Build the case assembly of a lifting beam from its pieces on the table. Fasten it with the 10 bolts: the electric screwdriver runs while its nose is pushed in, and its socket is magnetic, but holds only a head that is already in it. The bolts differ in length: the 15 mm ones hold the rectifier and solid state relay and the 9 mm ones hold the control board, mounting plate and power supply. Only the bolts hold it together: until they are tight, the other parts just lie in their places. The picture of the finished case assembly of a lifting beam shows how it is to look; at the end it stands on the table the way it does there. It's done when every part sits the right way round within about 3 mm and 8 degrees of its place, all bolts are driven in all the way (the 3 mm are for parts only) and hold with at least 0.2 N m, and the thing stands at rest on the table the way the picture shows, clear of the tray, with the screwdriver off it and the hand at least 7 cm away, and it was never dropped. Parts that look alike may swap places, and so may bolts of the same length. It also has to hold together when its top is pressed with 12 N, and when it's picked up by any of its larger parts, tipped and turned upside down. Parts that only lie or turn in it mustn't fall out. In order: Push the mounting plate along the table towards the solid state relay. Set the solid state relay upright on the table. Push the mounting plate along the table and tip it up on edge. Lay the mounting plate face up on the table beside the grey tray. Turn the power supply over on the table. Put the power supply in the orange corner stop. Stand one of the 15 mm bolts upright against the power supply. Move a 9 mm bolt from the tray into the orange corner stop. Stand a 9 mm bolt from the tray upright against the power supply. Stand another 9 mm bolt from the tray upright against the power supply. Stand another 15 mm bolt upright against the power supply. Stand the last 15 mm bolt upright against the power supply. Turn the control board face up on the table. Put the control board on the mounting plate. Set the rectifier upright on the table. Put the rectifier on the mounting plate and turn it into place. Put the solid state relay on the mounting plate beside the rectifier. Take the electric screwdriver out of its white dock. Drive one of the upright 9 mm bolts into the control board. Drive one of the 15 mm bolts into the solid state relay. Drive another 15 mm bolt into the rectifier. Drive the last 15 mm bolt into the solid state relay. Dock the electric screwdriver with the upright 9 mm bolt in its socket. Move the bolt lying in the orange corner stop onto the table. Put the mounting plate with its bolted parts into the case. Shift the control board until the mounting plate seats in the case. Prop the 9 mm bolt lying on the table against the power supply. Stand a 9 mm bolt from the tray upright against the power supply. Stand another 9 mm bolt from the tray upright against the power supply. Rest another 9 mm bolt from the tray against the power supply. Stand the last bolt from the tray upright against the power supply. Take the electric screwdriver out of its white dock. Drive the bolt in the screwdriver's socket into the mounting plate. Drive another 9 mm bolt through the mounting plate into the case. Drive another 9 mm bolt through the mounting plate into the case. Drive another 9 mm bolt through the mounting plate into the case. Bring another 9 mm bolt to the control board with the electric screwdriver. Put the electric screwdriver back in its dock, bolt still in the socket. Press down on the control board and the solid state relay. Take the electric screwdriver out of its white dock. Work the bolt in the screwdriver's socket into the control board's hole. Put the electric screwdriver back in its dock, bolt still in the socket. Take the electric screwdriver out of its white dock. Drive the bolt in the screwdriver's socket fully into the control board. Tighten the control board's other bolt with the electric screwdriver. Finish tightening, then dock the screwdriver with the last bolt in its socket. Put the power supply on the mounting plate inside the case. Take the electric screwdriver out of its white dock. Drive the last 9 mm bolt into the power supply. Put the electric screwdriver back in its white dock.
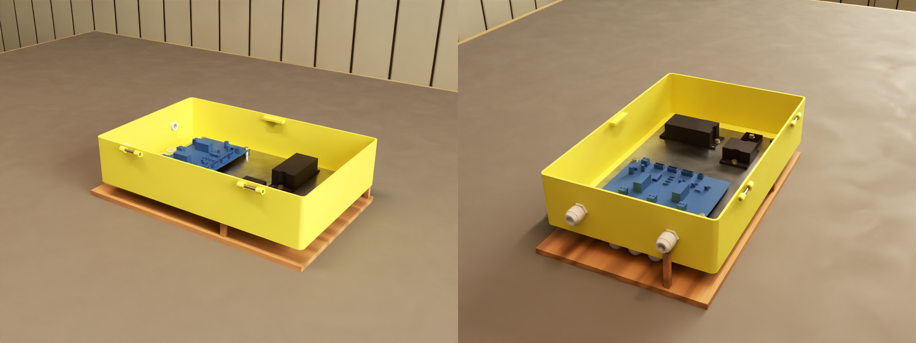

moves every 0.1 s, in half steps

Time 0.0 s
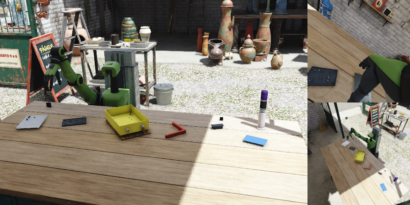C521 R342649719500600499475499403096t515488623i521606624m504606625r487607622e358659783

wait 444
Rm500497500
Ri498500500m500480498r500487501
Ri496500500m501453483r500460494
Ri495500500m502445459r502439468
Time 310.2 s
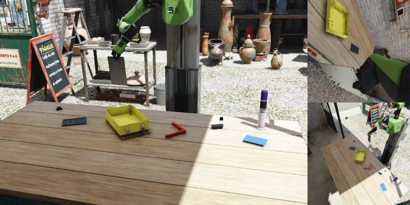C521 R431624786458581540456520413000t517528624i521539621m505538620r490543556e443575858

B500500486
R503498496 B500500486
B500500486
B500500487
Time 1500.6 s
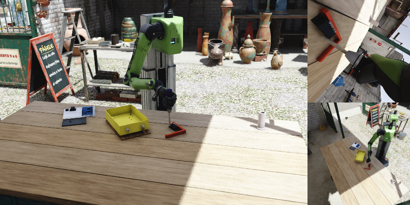C521 R515661655481514403598514483000t536563603i520535573m505534572r491530567e458655764

R503482507
R504488505
hold
hold
hold
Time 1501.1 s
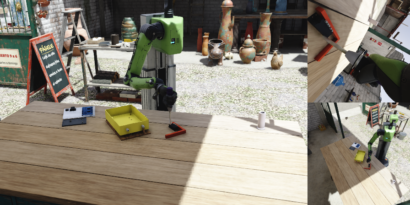C521 R516659655481514403597514483000t536563603i520535573m505534572r491530567e459655763

hold
R503500512
R517498541502494499500
R532498571502492499500
R532502571501492502500
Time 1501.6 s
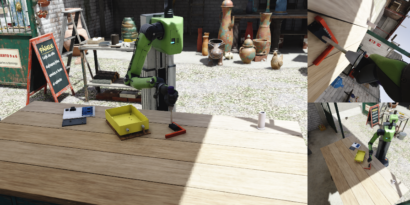C521 R519659662484514402598514486000t536563603i520535573m505534572r491530567e459657768

R523506553501494502500
R510512526
R502514510502498499500
R498512505
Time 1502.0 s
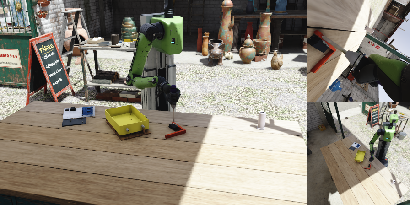C521 R522661668486514402598515488000t536563603i520535573m505534572r491530567e462659774

R498510505
R498506505
R497506504
hold
